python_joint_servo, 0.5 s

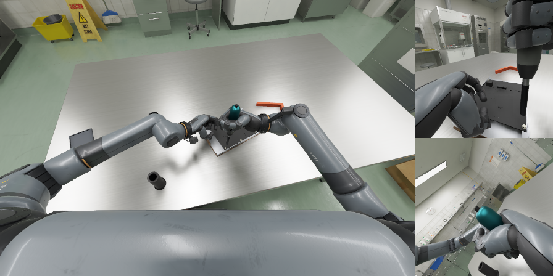R joints 0 41 -14 119 126 -63 15, 377 -38 215, -63 78 4, 78 63 0, 0, tips 38 59 104, 24 38 69, 6 37 68, -13 34 63. L joints 24 49 -51 105 -131 23 -140, 471 -30 54, -1 -60 -80, -92 32 -23, 1, tips 17 -34 108, 25 -59 109, 6 -44 75, -13 -40 67. Torso joints 636. Base. Head 0 60. Camera 117 0 613, 50 0 -87, 0 -100 0
right.servo_j([0.005, 0.713, -0.252, 2.080, 2.192, -1.092, 0.269])
right.gripper.move(0.000)
right.move_thumb(0.038, 0.059, 0.104)
right.move_index(0.024, 0.038, 0.069)
right.move_middle(0.006, 0.037, 0.068)
right.move_ring(-0.013, 0.034, 0.063)
left.servo_j([0.419, 0.850, -0.882, 1.837, -2.284, 0.393, -2.446])
left.gripper.move(0.001)
left.move_thumb(0.017, -0.034, 0.108)
left.move_index(0.025, -0.059, 0.109)
left.move_middle(0.006, -0.044, 0.075)
left.move_ring(-0.013, -0.040, 0.067)
torso.move(0.636)
base.move(0.000, 0.000, 0.000)
head.move(-0.002, 1.046)

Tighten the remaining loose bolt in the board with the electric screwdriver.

right.servo_j([0.015, 0.707, -0.289, 2.075, 2.170, -1.128, 0.230])
right.move_thumb(0.037, 0.061, 0.104)
right.move_index(0.024, 0.047, 0.057)
right.move_middle(0.008, 0.044, 0.059)
right.move_ring(-0.012, 0.043, 0.055)
left.servo_j([0.419, 0.850, -0.883, 1.837, -2.284, 0.392, -2.446])
left.move_index(0.024, -0.059, 0.109)
left.move_middle(0.006, -0.044, 0.074)
left.move_ring(-0.013, -0.040, 0.066)
head.move(-0.004, 1.046)
